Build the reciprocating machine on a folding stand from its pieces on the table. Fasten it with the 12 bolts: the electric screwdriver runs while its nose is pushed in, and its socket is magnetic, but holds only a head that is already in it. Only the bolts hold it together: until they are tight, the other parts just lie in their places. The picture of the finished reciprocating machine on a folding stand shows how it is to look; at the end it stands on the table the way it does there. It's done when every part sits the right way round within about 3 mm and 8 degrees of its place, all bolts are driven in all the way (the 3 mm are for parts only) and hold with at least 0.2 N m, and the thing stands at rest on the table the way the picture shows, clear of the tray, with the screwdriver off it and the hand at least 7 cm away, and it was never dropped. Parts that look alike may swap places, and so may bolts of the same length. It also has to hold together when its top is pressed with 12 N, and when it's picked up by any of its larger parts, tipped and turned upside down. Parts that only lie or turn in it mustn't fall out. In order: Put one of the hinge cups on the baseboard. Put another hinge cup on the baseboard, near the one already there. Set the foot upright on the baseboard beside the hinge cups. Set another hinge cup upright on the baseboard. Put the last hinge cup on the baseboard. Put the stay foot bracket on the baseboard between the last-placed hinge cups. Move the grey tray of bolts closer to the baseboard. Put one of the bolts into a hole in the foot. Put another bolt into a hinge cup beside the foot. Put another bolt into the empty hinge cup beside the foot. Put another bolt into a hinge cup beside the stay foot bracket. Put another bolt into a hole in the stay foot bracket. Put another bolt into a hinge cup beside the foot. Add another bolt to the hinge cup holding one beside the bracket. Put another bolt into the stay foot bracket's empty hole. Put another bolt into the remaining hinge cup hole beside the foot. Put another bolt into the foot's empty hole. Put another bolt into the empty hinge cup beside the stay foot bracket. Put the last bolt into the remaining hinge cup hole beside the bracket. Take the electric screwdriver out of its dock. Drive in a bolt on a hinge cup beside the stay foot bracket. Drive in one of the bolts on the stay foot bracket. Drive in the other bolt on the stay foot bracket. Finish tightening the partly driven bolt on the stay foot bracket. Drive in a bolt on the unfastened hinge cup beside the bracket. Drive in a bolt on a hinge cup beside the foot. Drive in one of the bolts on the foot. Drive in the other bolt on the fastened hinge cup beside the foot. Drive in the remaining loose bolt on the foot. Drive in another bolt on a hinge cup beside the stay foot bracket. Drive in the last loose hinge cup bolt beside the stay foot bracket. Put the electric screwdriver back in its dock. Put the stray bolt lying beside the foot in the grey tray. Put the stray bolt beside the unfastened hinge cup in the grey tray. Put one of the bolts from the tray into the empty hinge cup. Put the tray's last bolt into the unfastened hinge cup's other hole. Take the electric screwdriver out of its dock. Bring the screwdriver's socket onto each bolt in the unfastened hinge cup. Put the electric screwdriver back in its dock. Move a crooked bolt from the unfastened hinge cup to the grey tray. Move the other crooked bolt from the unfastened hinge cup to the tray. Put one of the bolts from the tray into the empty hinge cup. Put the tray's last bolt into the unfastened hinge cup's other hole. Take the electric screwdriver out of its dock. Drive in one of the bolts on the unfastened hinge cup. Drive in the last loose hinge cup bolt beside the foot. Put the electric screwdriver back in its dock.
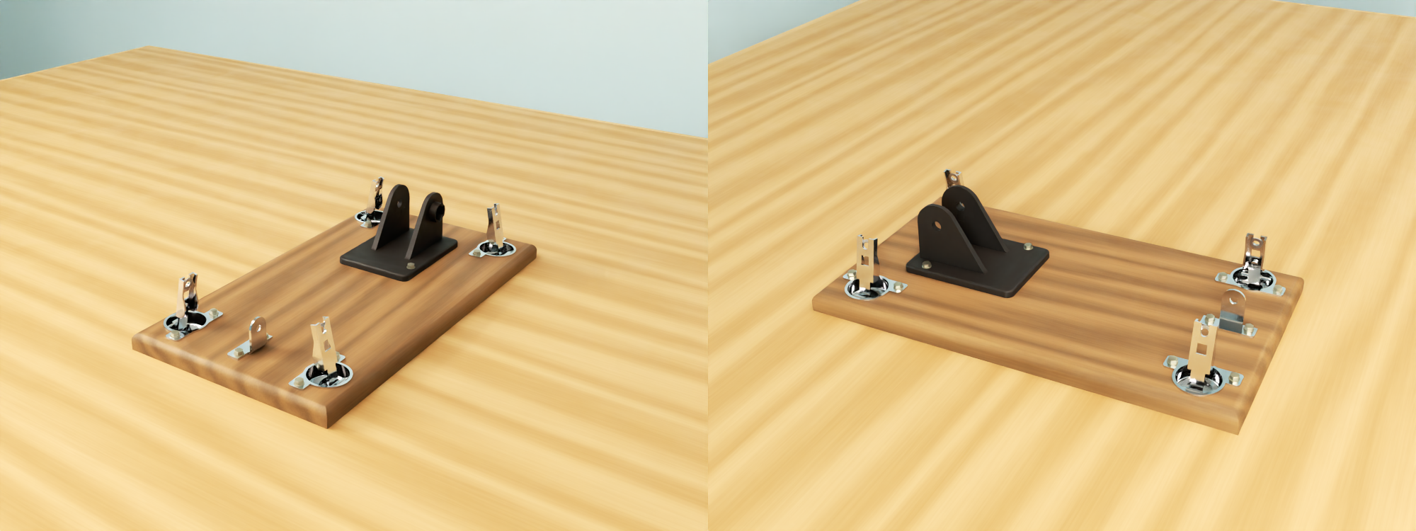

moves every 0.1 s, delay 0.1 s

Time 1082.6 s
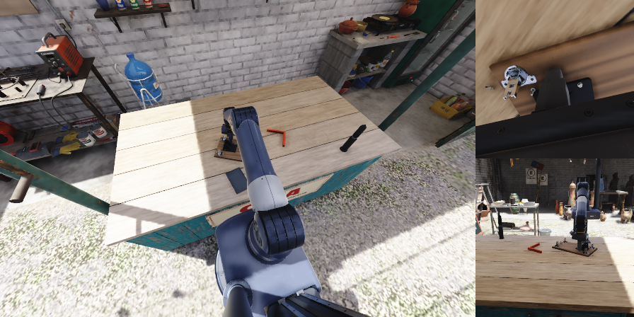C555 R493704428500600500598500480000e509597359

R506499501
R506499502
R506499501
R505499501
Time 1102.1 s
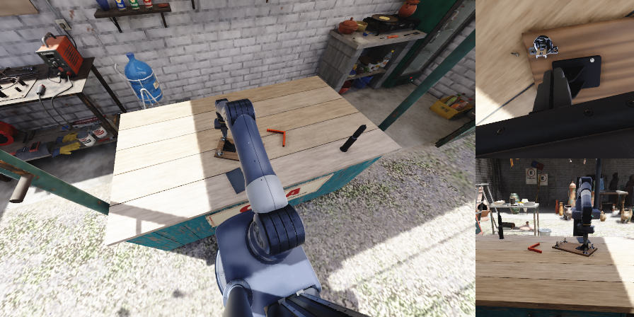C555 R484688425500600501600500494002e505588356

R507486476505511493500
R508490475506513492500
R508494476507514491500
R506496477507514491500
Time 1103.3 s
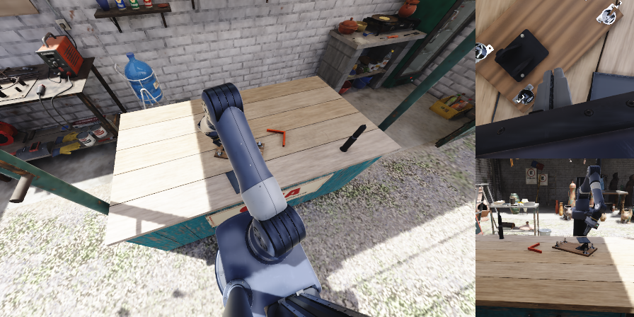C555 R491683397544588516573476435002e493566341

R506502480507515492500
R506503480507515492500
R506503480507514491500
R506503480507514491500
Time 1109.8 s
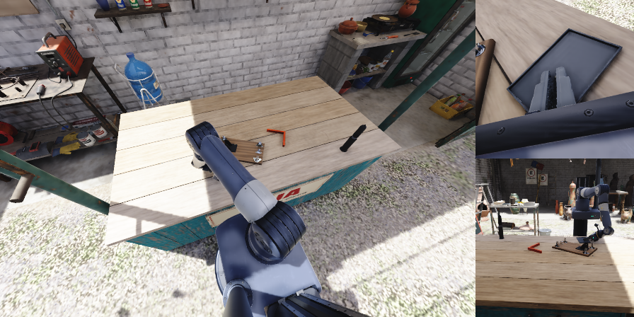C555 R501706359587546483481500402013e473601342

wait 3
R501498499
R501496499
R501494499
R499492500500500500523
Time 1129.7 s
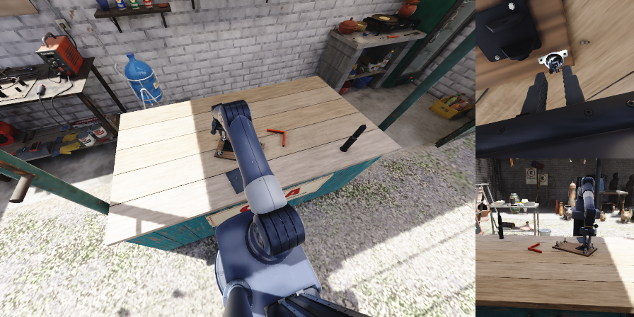C555 R479692431503599517402500518024e501587355

R495492499501485501500
R495495499501483501500
R496497499501482500512
R496498500501482500500
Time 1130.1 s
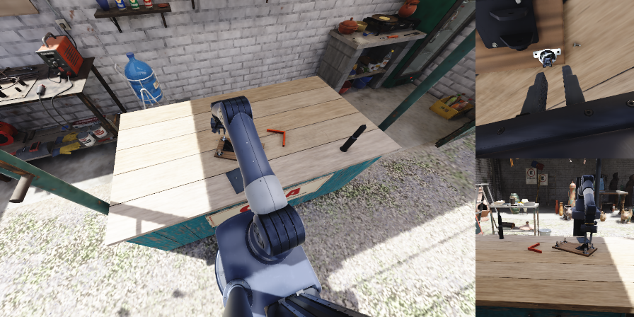C555 R477688431499598518400499498024e502583353

R495499500501482501500
R495500500502483501500
R496501500502482501500
R496501500501482501500
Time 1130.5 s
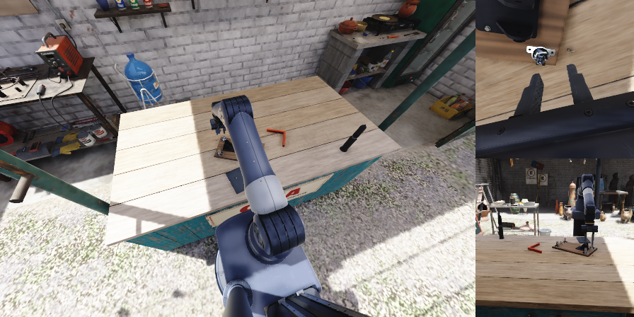C555 R474688431492598519405499468036e502583354

R496502500501482500500
R496503500501483500500
R496503500501483501500
R496503500501483501500
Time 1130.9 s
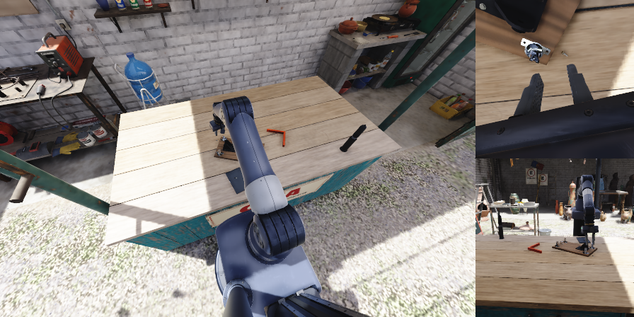C555 R472689431487598518416499446036e503584354

R496504500501483501500
R495505500501482501500
R495506500502482500500
R495507500502484500500
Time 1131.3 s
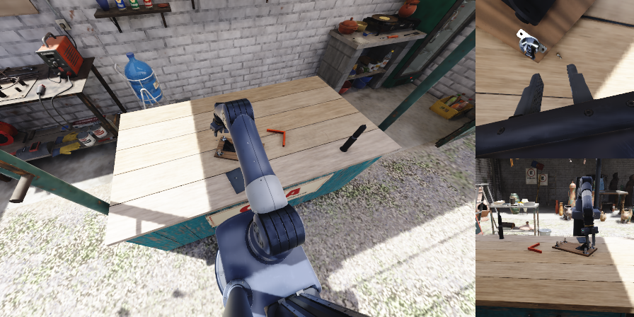C555 R470691432481597515433499426036e503588355

R495506501501486501500
R496508500500488501500
R496509501501490500500
R496510500501494500500
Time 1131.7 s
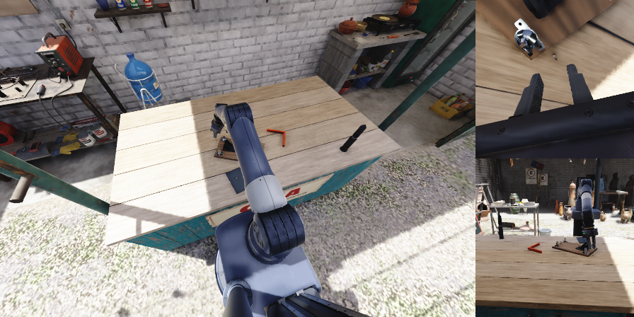C555 R468695432478597512451500413036e503593357

R497509500
R499505500
R501501499500500500500
R501499499
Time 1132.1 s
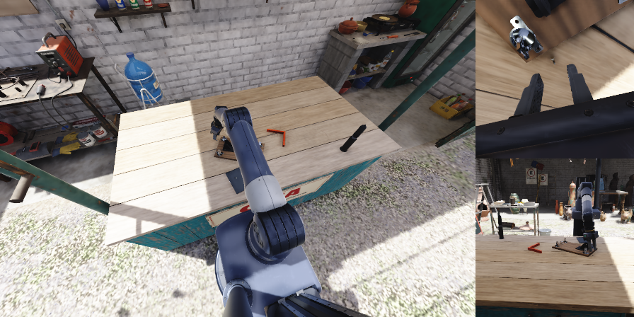C555 R467699432477597511456500410036e503597357

hold
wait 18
R500500500500500500496
R499505500
R498511501500500500496
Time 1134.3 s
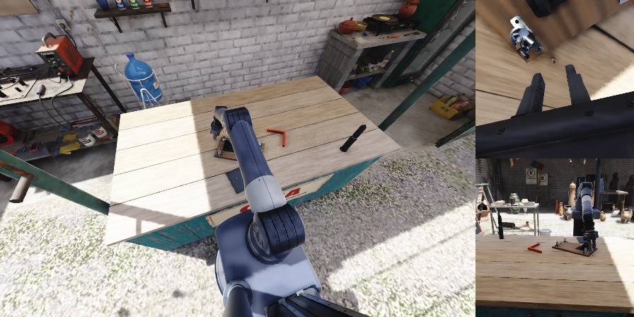C555 R466699432477597511456500410032e503597357

R498513501
R499511500500500500496
R499510500
R499508500500500500496
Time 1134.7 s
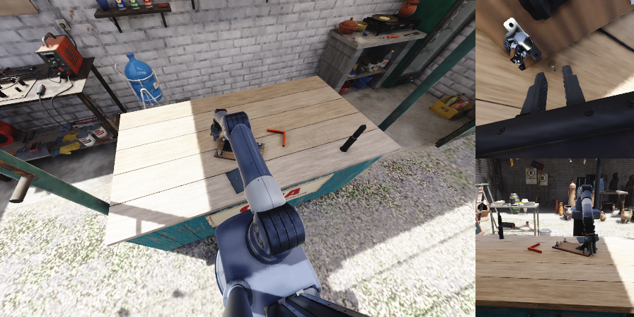C555 R466705433478597511456500410024e502603358

R500507500
R501505500501500501496
R501503500
R501502499500500500496
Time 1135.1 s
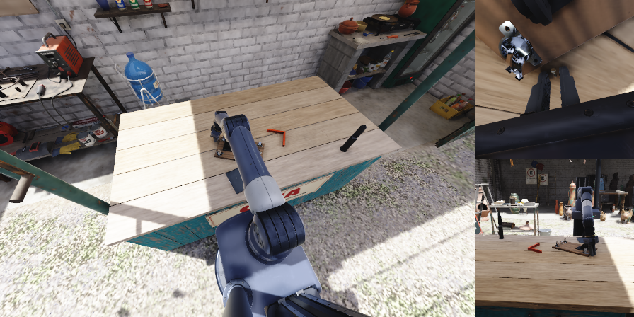C555 R465708433477597512456500410016e502606358

hold
hold
hold
R500500499500500500497
hold
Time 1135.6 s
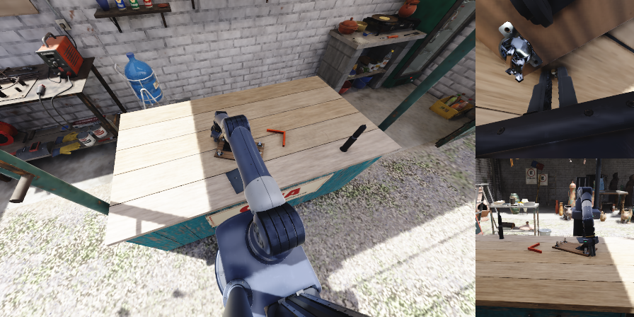C555 R465708433477597511456500410009e502606358

R501500500500500500497
hold
hold
hold
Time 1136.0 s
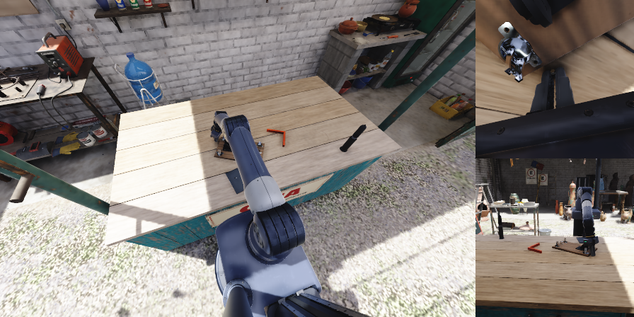C555 R465708433477597511456500410006e502607358

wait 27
R501497499
R501491499
R502482497
R505473491500499500500
R509468484500498500500
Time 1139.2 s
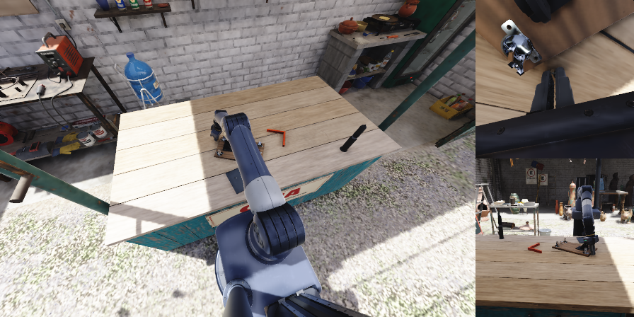C555 R466705432477597511456500410006e502602358

R514467476500496500500
R519469468500493500500
R522474461500490500500
R525480457500488500500
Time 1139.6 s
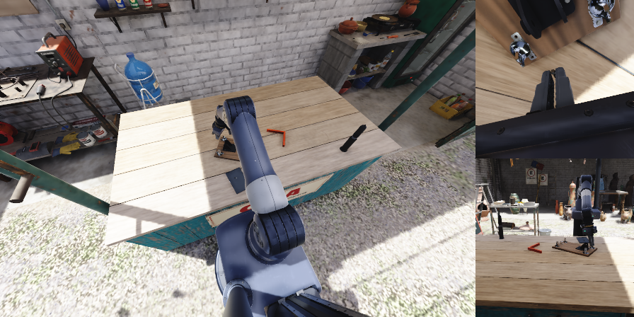C555 R471691423476597510462500408006e505581354

R526487455499487500500
R526492454499487500500
R527497454500486499500
R527501454500486499500
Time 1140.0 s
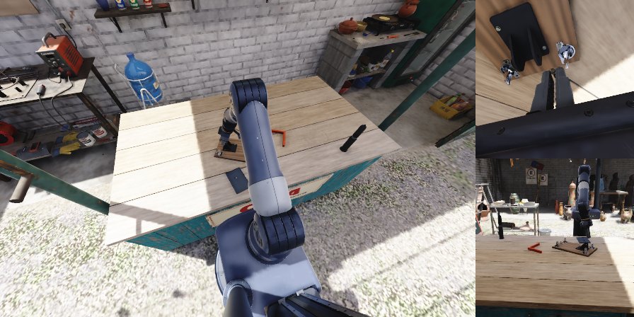C555 R482685404475597506480500402006e511564347

R526506454499486500500
R526511455499487500500
R525517456499487500500
R523522460500488499500
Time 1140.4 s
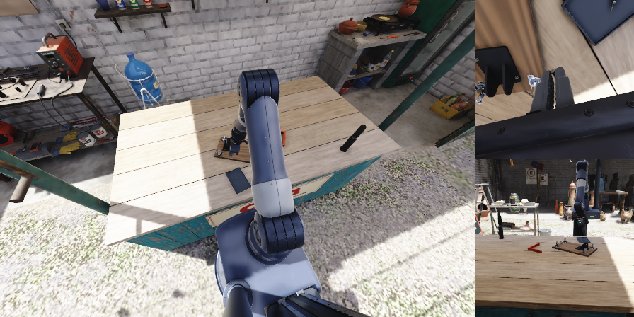C555 R494687384474597500500501400006e517557343

R519527466500491499500
R514528475499494500500
R510527484
R506524491500499500500
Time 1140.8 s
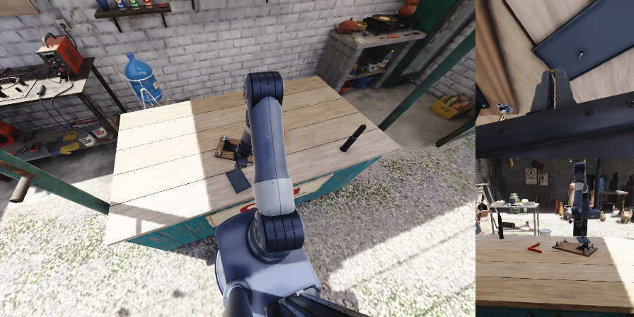C555 R502698370475597496514500401006e520561347

R503518496
R501511498
R500505499
hold
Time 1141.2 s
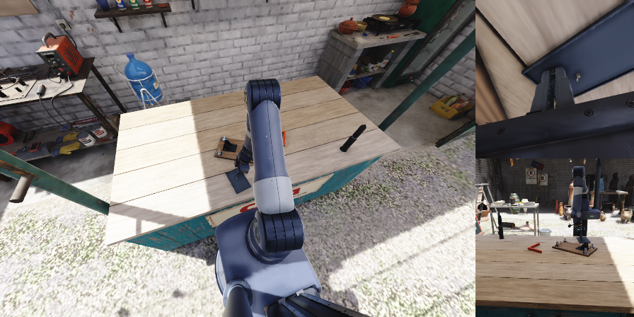C555 R503707367474597496515500401006e521568351

hold
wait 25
R500500499500500500507
hold
hold
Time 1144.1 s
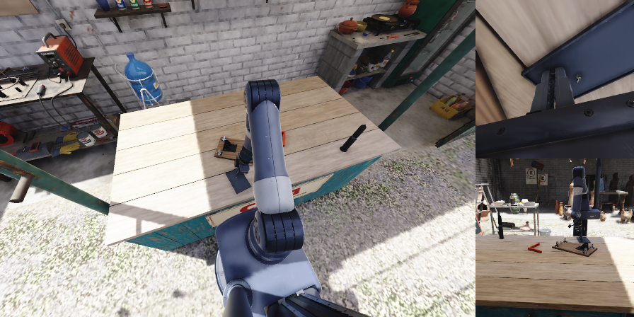C555 R503707367475597496515500401010e521568351

hold
hold
R501498500
R500497500
R500495500
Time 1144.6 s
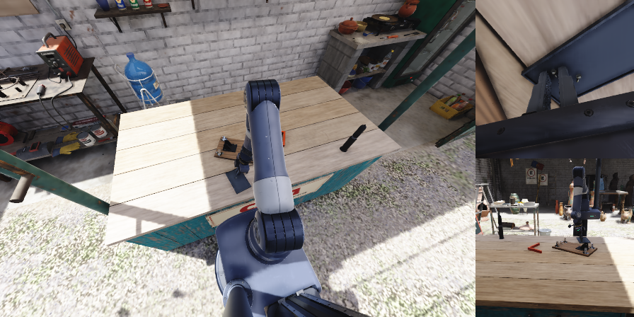C555 R503707367475597496515500401013e521568351

R500492499
R501490499
R500488499
R501485499499501500500
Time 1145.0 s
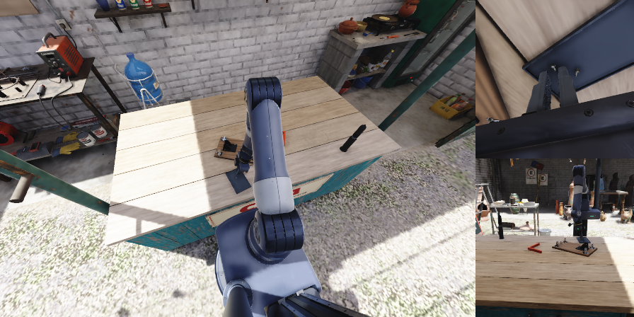C555 R503704367475597496515500401013e521565350

R502482500498502500500
R503485500496506499500
R504489501493510498500
R503493501490512499500
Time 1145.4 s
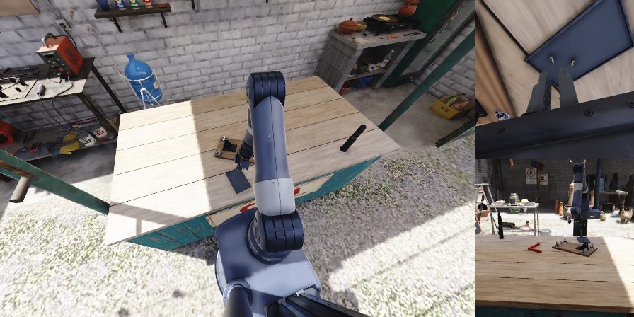C555 R504697367475597493509495400013e521560346

R503495500489513499523
R503496500489514498500
R503496500489514498500
R503497499489514499500
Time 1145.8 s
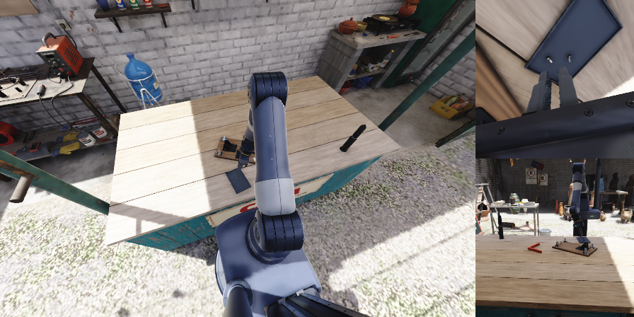C555 R505695368476595482488479403013e523560347

R503497499488514499500
R502498499489514498500
R502498500489514498500
R502498500489514499500
